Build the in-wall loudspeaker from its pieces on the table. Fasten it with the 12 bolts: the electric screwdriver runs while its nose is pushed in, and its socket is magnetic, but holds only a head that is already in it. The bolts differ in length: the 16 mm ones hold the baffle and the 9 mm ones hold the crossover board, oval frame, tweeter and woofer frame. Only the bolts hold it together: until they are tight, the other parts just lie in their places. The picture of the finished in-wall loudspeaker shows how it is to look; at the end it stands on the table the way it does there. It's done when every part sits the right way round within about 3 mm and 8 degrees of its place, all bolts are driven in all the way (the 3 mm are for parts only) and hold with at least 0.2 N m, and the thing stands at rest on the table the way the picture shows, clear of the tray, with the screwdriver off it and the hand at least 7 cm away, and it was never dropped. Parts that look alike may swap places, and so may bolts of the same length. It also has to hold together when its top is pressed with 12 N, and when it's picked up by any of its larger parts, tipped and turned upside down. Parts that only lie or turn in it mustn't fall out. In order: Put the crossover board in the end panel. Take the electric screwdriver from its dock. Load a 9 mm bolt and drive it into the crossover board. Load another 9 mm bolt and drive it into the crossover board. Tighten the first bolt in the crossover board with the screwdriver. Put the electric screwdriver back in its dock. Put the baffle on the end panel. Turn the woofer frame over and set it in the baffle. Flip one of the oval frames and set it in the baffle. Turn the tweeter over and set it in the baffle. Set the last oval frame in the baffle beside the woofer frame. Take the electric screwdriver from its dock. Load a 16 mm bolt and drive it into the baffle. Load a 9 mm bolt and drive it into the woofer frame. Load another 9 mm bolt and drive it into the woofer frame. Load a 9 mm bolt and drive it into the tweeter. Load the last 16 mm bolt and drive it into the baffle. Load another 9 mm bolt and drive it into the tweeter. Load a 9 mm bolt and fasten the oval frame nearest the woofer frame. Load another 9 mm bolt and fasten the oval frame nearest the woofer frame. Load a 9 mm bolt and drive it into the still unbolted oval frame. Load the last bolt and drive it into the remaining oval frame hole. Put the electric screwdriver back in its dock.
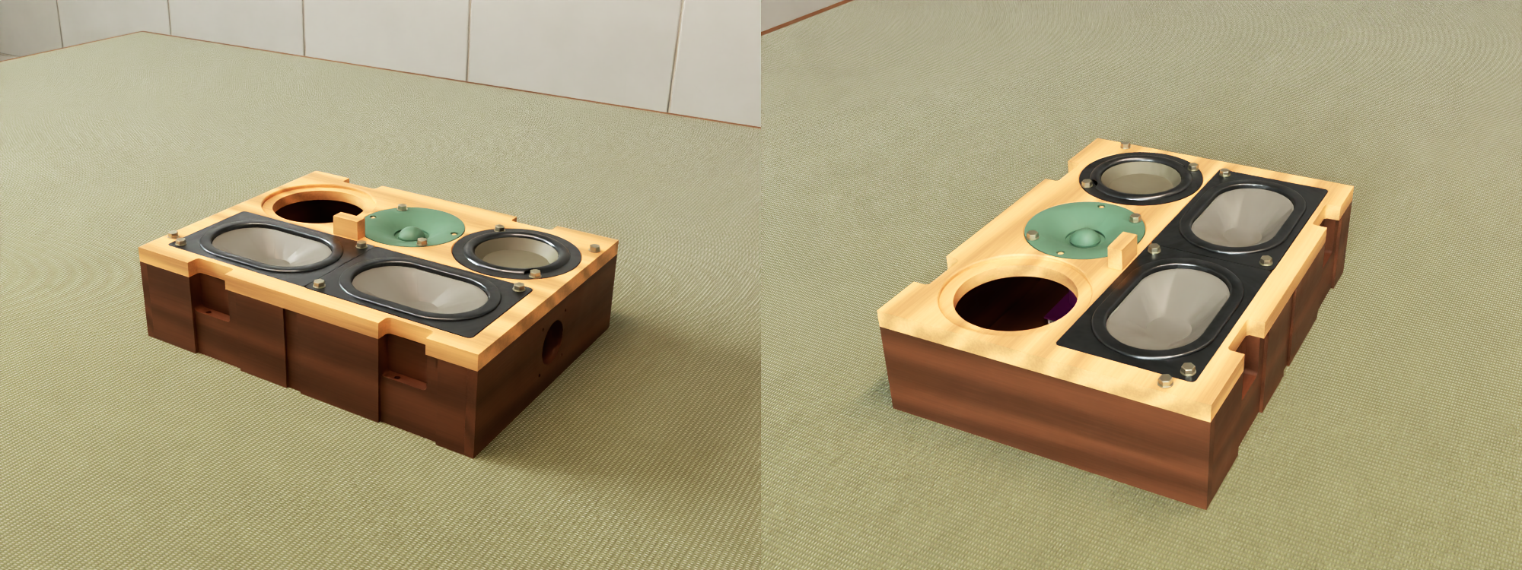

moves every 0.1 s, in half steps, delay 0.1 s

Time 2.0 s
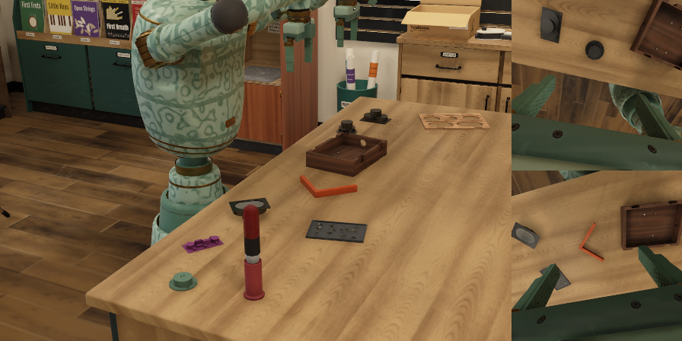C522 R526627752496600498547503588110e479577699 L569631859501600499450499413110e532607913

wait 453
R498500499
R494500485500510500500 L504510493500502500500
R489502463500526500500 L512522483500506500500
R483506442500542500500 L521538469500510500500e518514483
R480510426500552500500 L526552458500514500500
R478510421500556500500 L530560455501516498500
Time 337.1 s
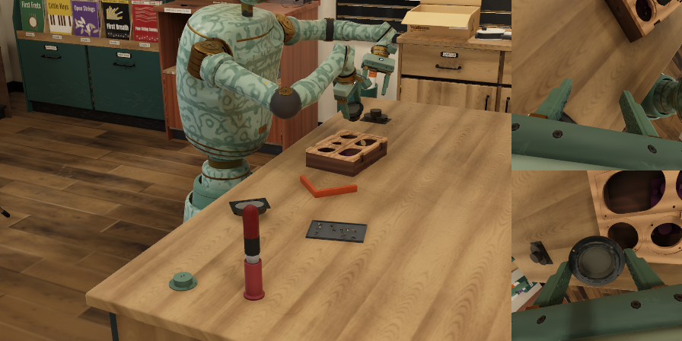C522 R569679816522591535449541425074e514648741 L595679874479587455404474495067e562638953

R487522494453504527500 L527556597566466480500
R491524497463502522500 L521544576552472482500
R492526497477502513500 L515530551537478485500
R494530500489500507500 L506516525520488490500
R495534503 L501508511
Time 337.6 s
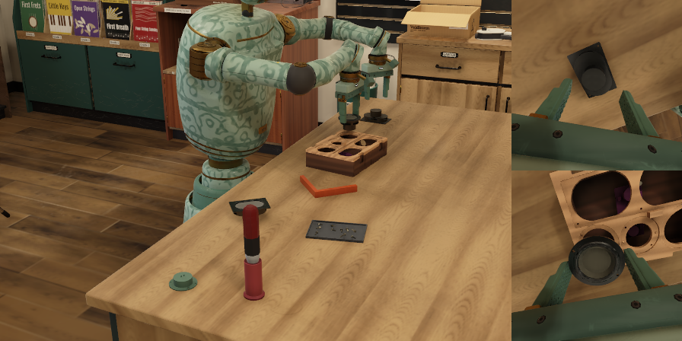C522 R567688815504600502443504418074e525635754 L601691893500600498408499461067e562636954

R497534503
R499528502501500498500
R500516500
R498506499
R498502499
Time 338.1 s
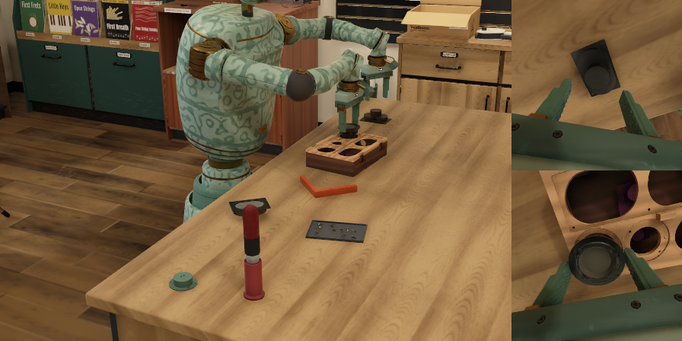C522 R567695815504600502443504418074e524639754 L601691894500600499408500462067e561636954

hold
hold
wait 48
R500498500498500499500
R501502498494500494500
R501506496489500488500e500508500
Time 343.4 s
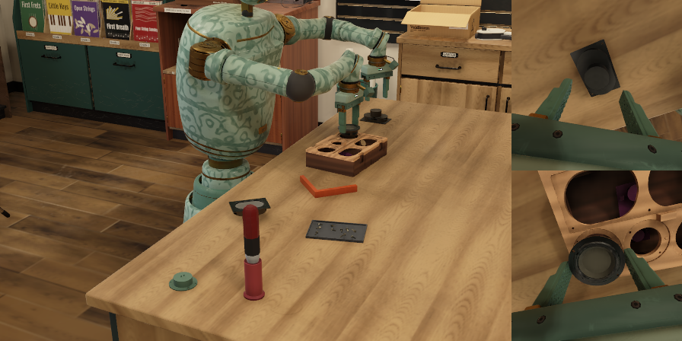C522 R567695815505600501443503418074e524640755 L601691894500600499408500462067e562637954

R501506496488500485500
R498504499490500486500
R498504499
R498504499
R498504499
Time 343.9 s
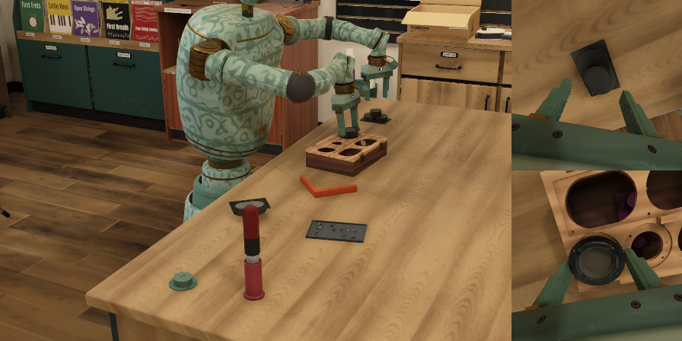C522 R567698814515599493443503418074e524641755 L600691894500600499408500462067e562637954

R497502501
R497500503
hold
R499498502503500503500
R500498500504500506500
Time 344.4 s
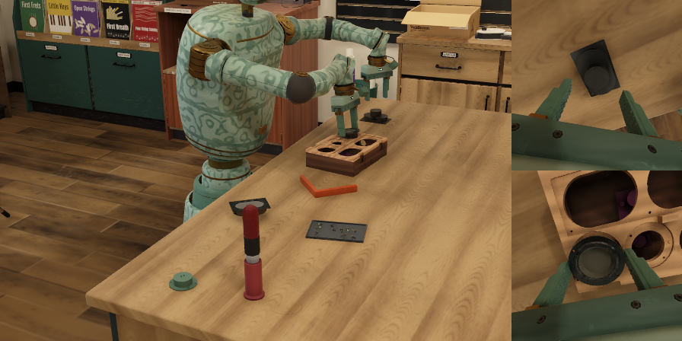C522 R567699815514599493443503418074e524641755 L600691894500600499408500462067e562637954

R500500500508500509500
R500500500508500509500
R500502500510500509500
R500502500508500509500
R500502500504500506500
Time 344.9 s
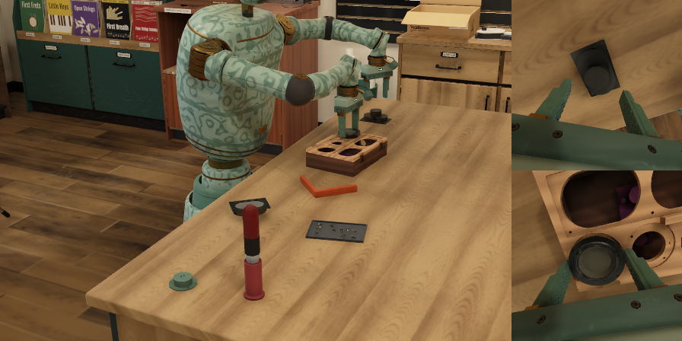C522 R567699814505600501443504418074e524643755 L600691894500600499408500462067e562637954

R500502500
R500502500
R500504500
hold
hold
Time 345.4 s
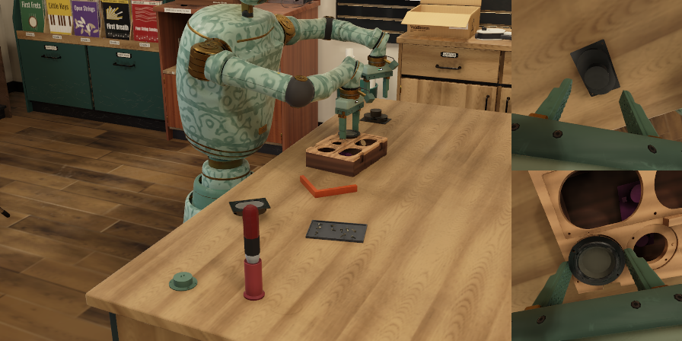C522 R567701815504600501443504418074e524644755 L600691894500600499408500462067e562637954

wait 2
R500498500500500500514
R500498500500500500508
hold
R497498501
hold
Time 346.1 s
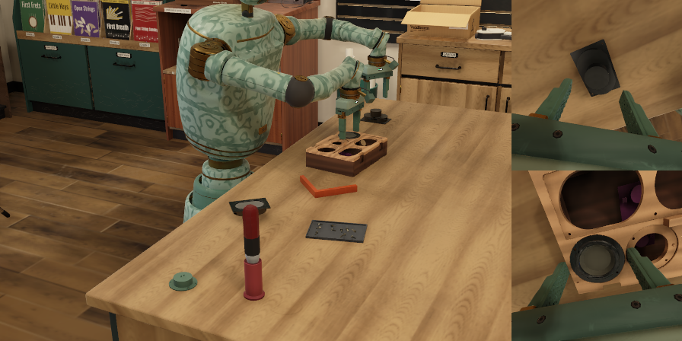C522 R567700815504600501443503418082e524644755 L601691894500600499408500462067e562637954

R498494499
R500486500
R500476500
R500470500
R500476500
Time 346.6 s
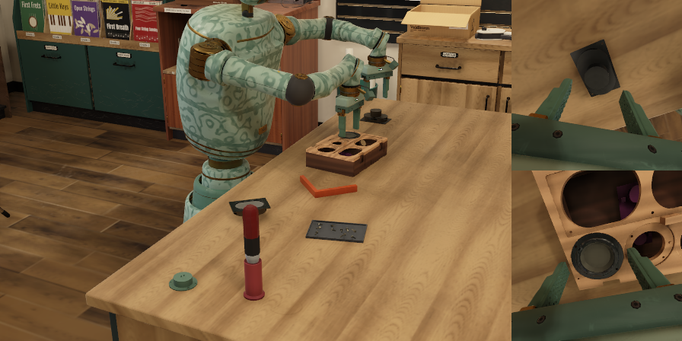C522 R567697815504600501443504418082e524641754 L600691894500600499408500462067e562637954

hold
hold
hold
hold
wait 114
L500508500502500501494
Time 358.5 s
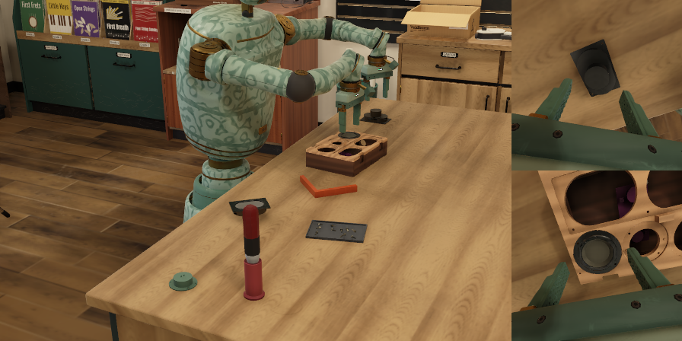C522 R567695815504600501443504418082e524640754 L600691894500600499408500462067e562637954

L500526500
L500538500499500502495
L500538500
L498530499
L497516501
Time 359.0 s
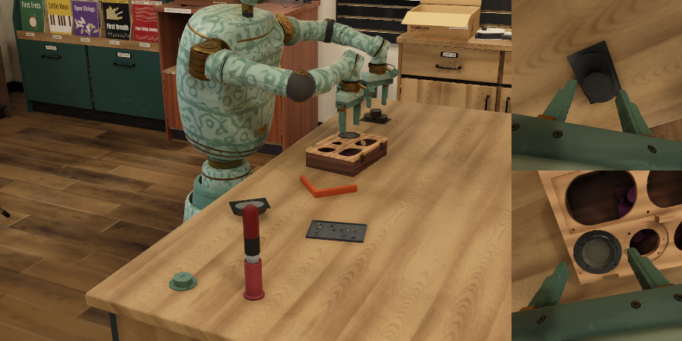C522 R567695815504600501443503418082e524640754 L601699894499600499408499462056e562639953

hold
hold
hold
hold
hold
L498500499
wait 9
L500504500
L500514500
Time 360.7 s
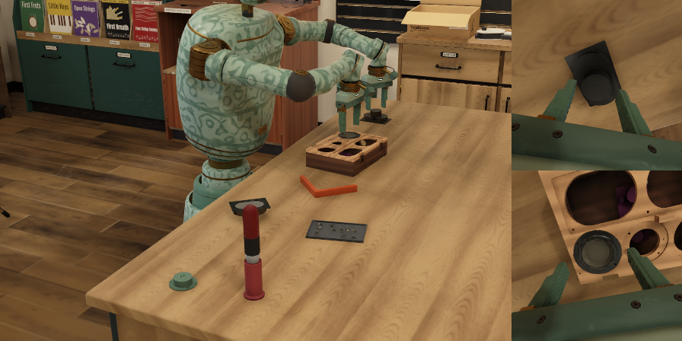C522 R567695815504600501443504418082e524640754 L600700894499600499408499462056e562640953

L500520500
L498520499
L500514500
L500508500
L497504501
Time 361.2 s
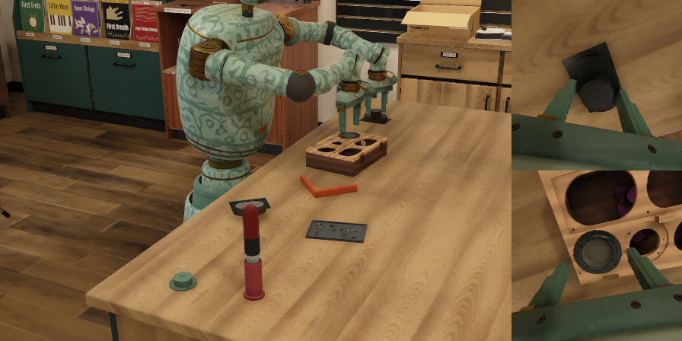C522 R567695815504600501443504418082e524640754 L601705894499600499408499462056e562642953

L497502501
hold
hold
L500498500500500500474
hold
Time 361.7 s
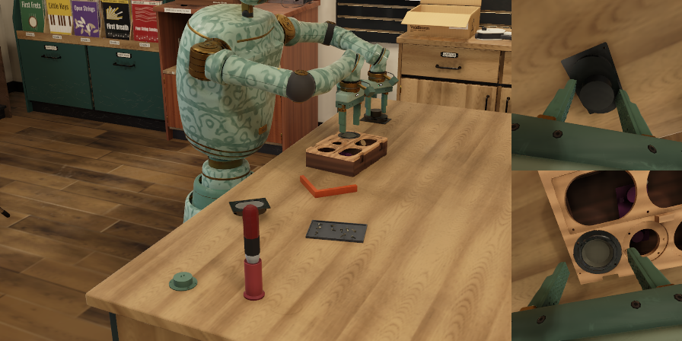C522 R567695815504600501443504418082e524640754 L601706894499600499408499462056e562642953

hold
hold
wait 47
L498490499
L498470499
L498448499
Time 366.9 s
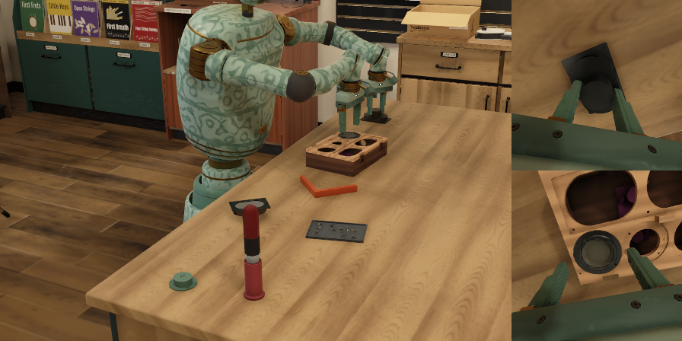C522 R567695815504600501443503418082e524640754 L601703894499600499408499462042e562641953

L499432497
R498492499 L496428488495500503500
R498474499 L489432465482500509500
R497458497508500496500 L480442439470498515500
R499454491528498484500 L471450415458498524500
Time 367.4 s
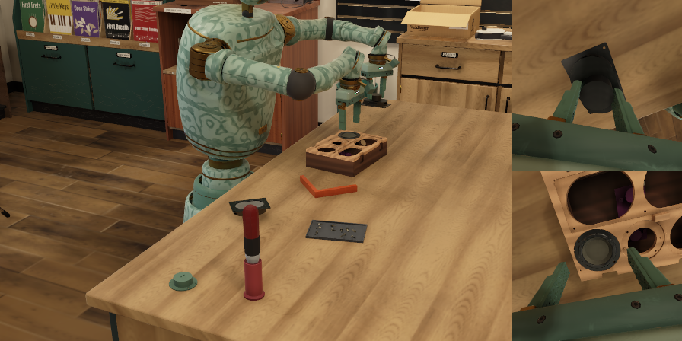C522 R567691815504600502443504418082e525638754 L599688889495599490408492462042e562637953

R501456485549496472505 L464456398451498528500
R498456480560494465500 L464458391446498529500
R499456478565494463497 L464458393446498529500
R498454480565494463500 L466456398446498529500
R499452478565494463500 L466454398446498530500
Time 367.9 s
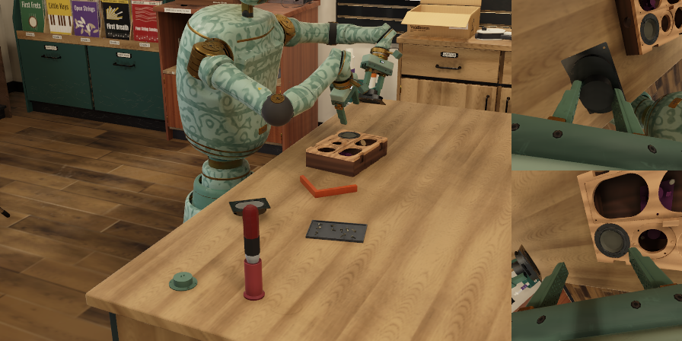C522 R567677810532579553457562434084e502656733 L590676861470578444417450476042e566643948

R497450476566496461500e397596487 L466452398446498530500
R496448473566498459500 L468452399446498529500
R494446473564498458500 L468452401448498531500
R495448471562498459500 L467452403448498531500
R497452472559500463500 L470450406448498531500
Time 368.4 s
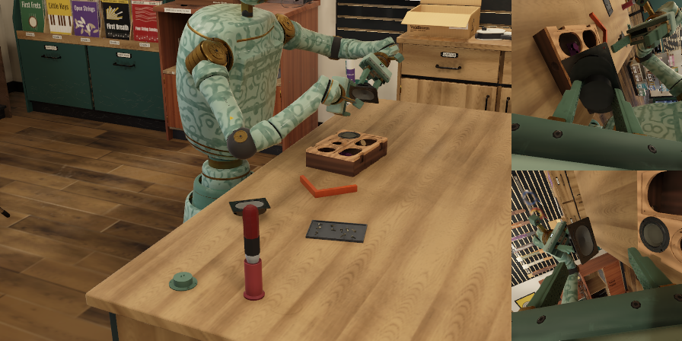C522 R566663803548528583486596476084e482675732 L583665837456538419433426502042e568654941

R497462478548500470500 L473454415451498528500
R498478487527500483500 L482462435461498523500
R502490501 L489476458474498515500e486552460
R507496517 L492486479487498508500
R513498530 L494494492e492518487
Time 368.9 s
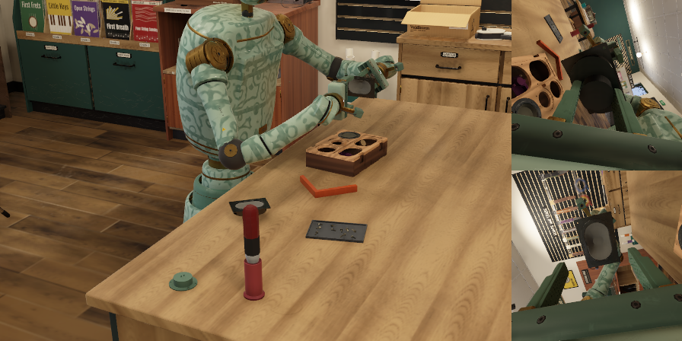C522 R566656799550497587503600502084e475686741 L578657820453500412447420528042e567671927

R518498535
R518498535
R515500530
R511500525
hold
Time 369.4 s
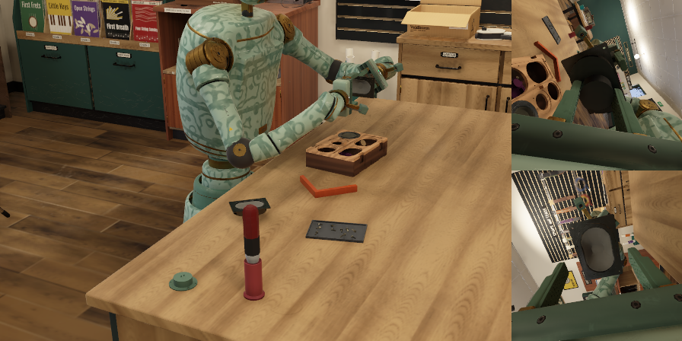C522 R571656809550497587502600502084e481687746 L578657820454499411448419528042e566674926

L500498500498500499500
hold
hold
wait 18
R502500507
R509500518
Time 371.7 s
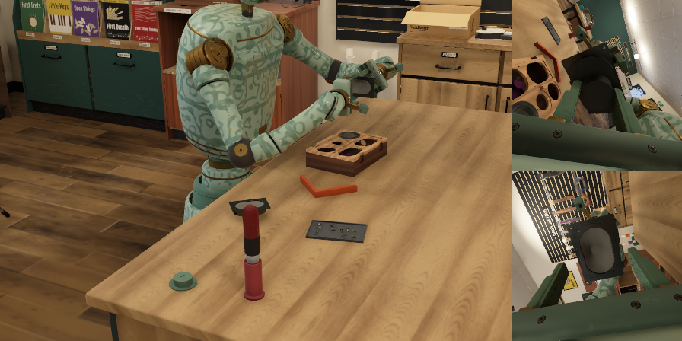C522 R571656809550497587502600502084e482687746 L578657820454499411448420528042e566674925

R513500523503498499500
R513500523
R510500520
R507498517 L497496501
R504498512
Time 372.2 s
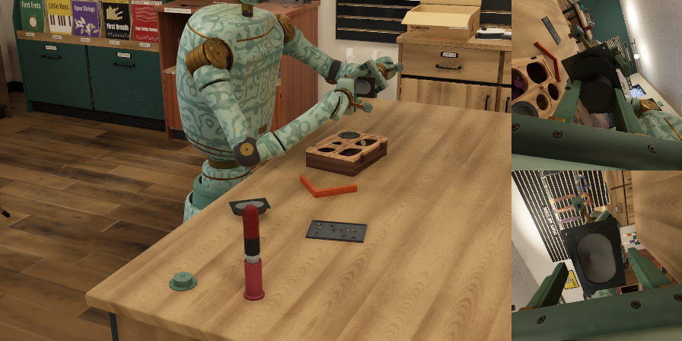C522 R574656815549495587503600504084e486688750 L578657820453499411448420528042e566674926

hold
L498498499
R498498499500500500471
hold
hold
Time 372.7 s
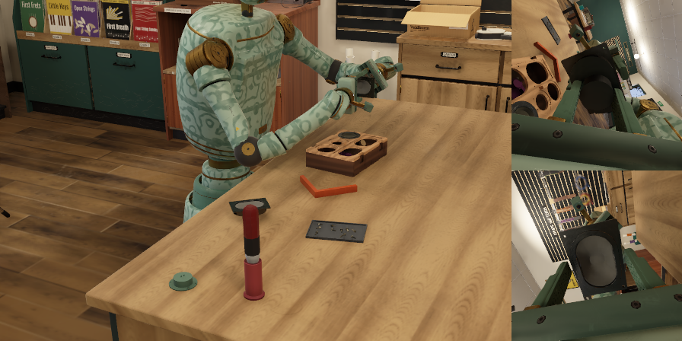C522 R575656815549496587503600503067e486688750 L578656820454499411448420528042e566674926

hold
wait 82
L499500502500500500514
L499500502500500500511
hold
L498498499
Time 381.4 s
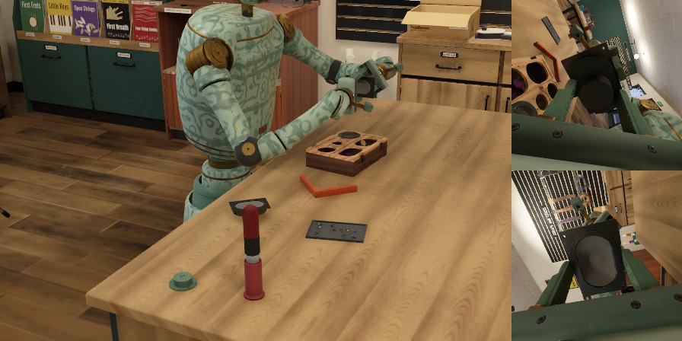C522 R575656815549496587503600503068e486688750 L578657820454499411448420528056e566674926

R499498502 L501498504
L511498525
R498500499493500502500 L520500542e490500518
R494510492475500513500 L523500545e487506515
R493520483456500523500 L522502543503500499500e490504511
R493524477449500527500 L518506542515500492500e500486519
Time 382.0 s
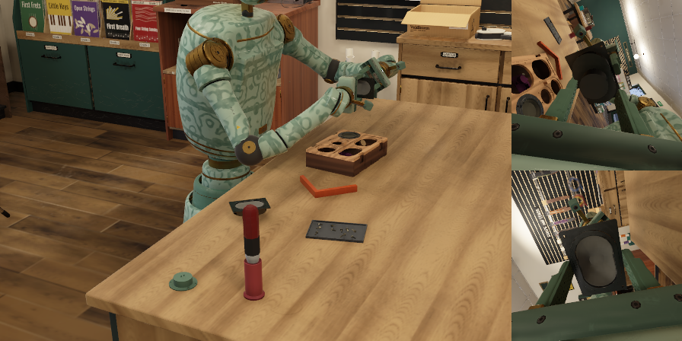C522 R574658815549510587496599490068e489681742 L582657828454499411448420528053e563674930

R491524476447500527500 L516512547531502483500
R489522475447498527500 L521520564546502475500
R490520473447500527500 L525526582556500470500
R490520472449500527500 L531528592562500466500
R489518469449500527500 L531526597564502466500
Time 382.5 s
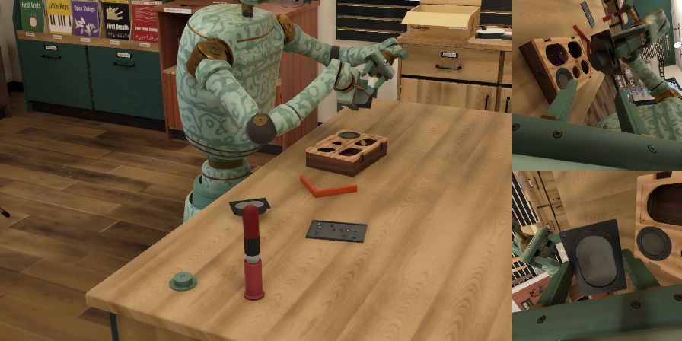C522 R572666808539562568472578444068e500657731 L588661845458541419432427499053e567655942

R489516469447500527500 L533524597564502466500
R489516469446500529500 L534522600564500464500
R487514468446500529500 L536522602564500464500
R487512470449500527500 L534520600564500466500
R487512468447498527500 L537518599564502466500
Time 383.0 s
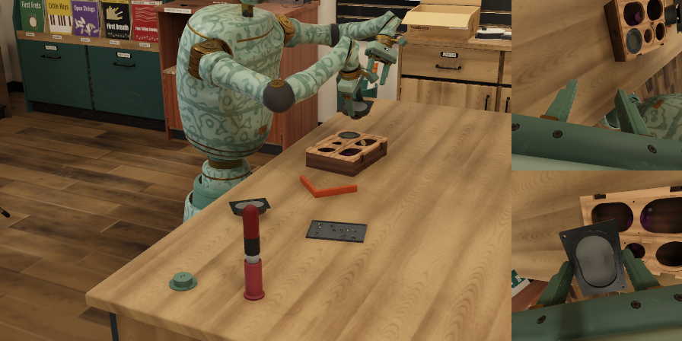C522 R569673799518594528457533416068e513634735 L597667870479588458414463465053e568640948

R489510471454506525500 L533514591559502469500
R491508476473528517500 L527510572546500475500
R492508480492550506500 L516506547531500483500
R492510480500558500500 L506502521515502492500
R491510482500558500500 L501500504505502497500
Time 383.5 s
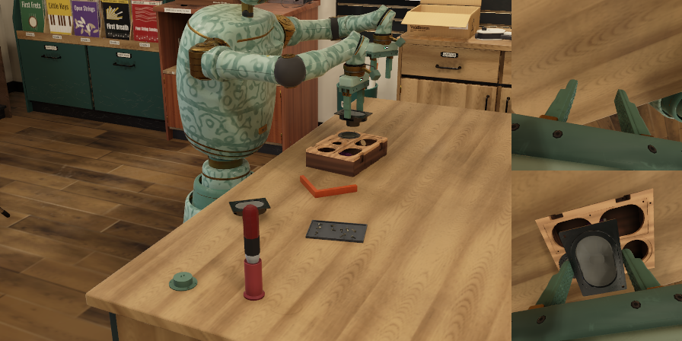C522 R568676793504600501437503422068e517624740 L603670888499600496410497457053e568636948

R493510483500560500500
R493508483500560500500
R494508481500560500500
R494508479500560500500
R494508479500558500500
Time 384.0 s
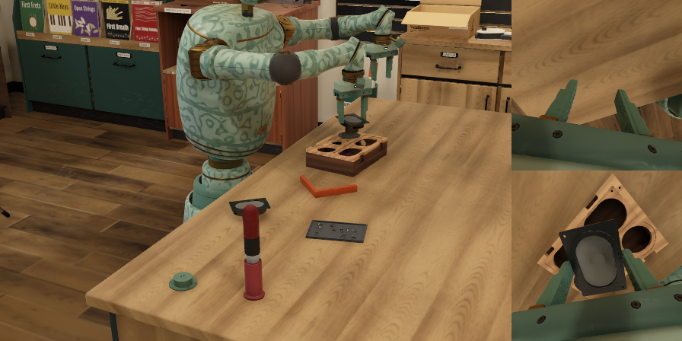C522 R568680787504600498404504473068e513621736 L604671888500600498410499457053e568636948

R494508481500560500500
R494508481500560500500
R496508482500558500500
R495510484500558500500
R494512485498558499500
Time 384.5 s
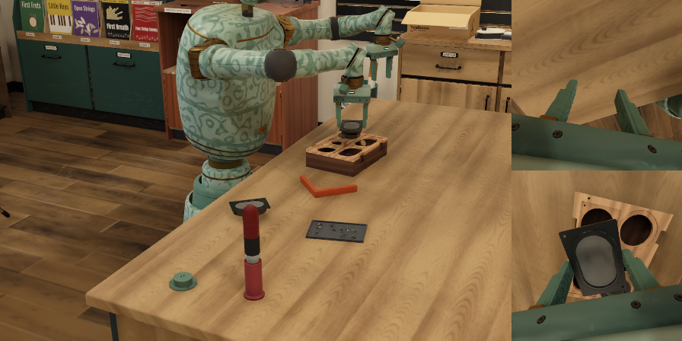C522 R568683781503600497404503528068e510618733 L604671888500600498410499457053e568636948

R496514488498548499500
R496520488500534500500
R497530491500518500500
R497534495
R498530499
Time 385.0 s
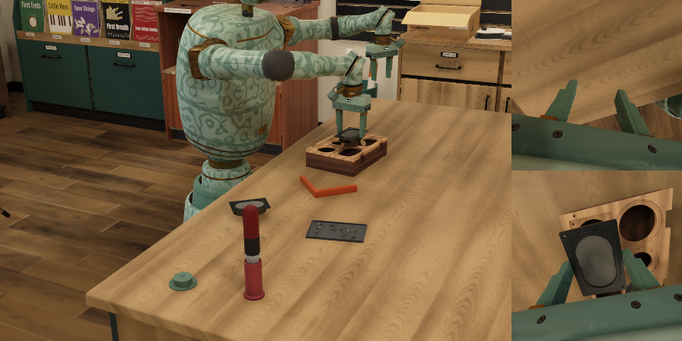C522 R568689777501600495418504557068e509619732 L604671888500600498410499457053e568636948

R497526501
R497516501
R497506501
hold
hold
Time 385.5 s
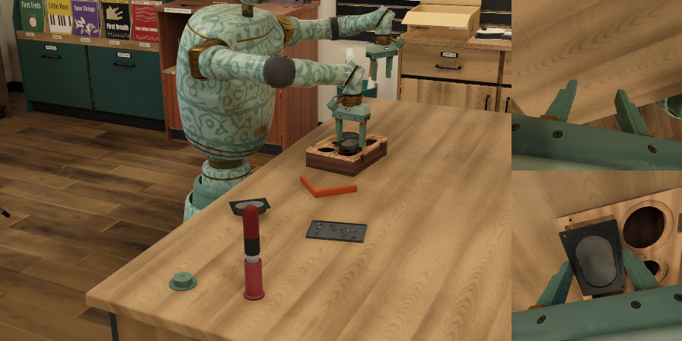C522 R567695777501600495418504557068e510623732 L604671888500600498410499457053e568636948

R500496500
hold
hold
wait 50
R498498499503500499500
R496502501506500496500
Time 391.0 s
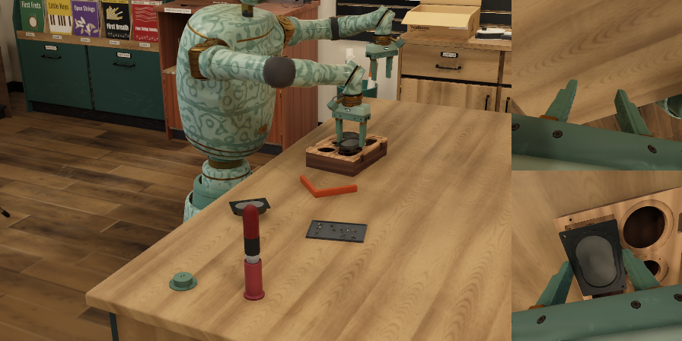C522 R568695777502600496418504557068e509623732 L604671888500600498410499457053e568636948

R496504501509500492500
R496504499509500492500
R496504499509500492500
R498504499
R498504499
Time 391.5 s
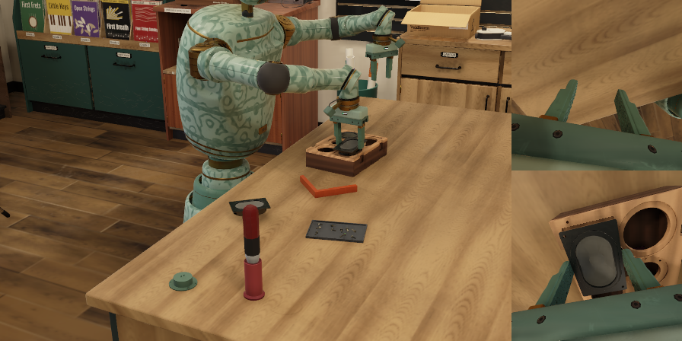C522 R567697777508600503418505558068e505627728 L604671888500600498410499457053e568636948

R497502501
R498500499
R496500499
hold
R498500499499500502500
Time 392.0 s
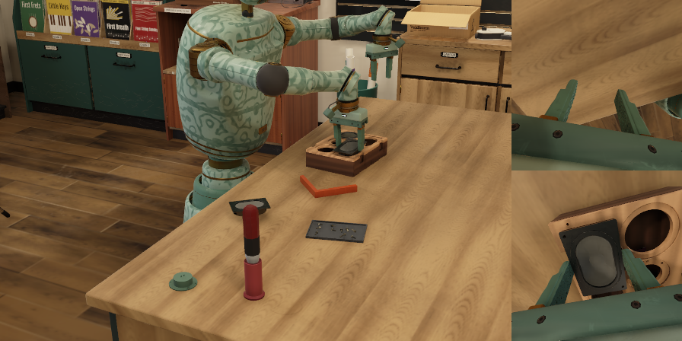C522 R567698777508600503418505557068e505627728 L604671888500600498410499457053e568636948

R498500499496500505500
R498500499492500506500
R498500499492500506500
R497500501492502504500
R499500502492500504500
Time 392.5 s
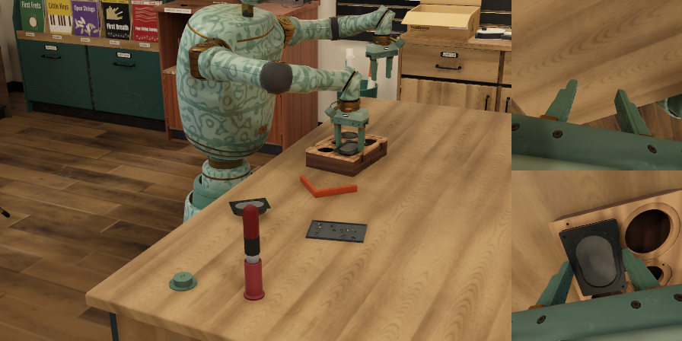C522 R567699777503600497418504558068e508626731 L604671888500600498410499457053e568636948

R499500502
R497502501499500502500
R497504501
R497504501
hold
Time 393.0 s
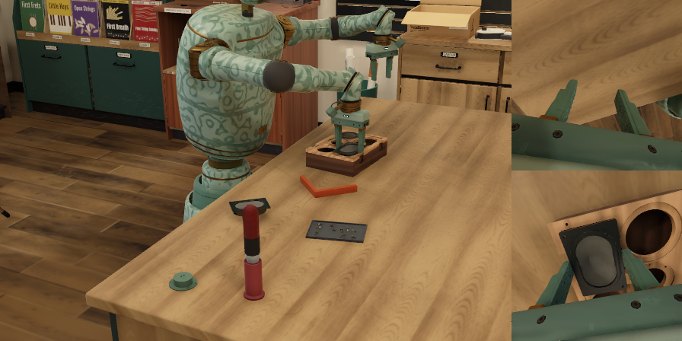C522 R567700777502600495418504557068e509626732 L604671888500600498410499457053e568636948

hold
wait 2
R497498501500500500514
R497498501500500500508
hold
hold
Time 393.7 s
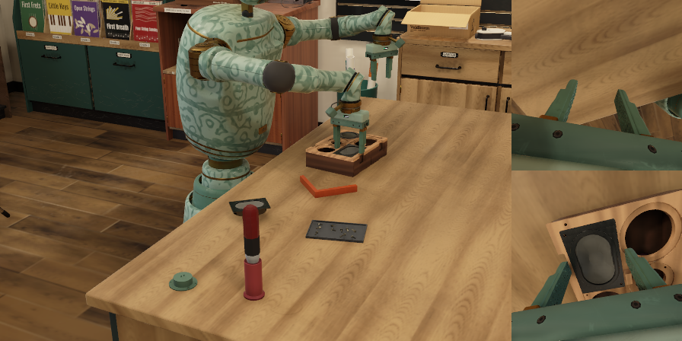C522 R567700777502600495418504557076e509626732 L603671888500600498410499457053e568636948

R500498500
R500492500
R500484500
R500476500
R500472500
R498480499
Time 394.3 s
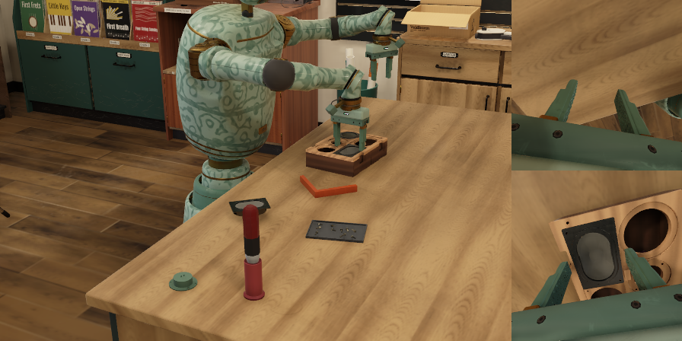C522 R567697777502600495418504557076e509623732 L604671888500600498410499457053e568636948

R498490499
hold
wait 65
R500498500
R498482499
R495462496500500500495
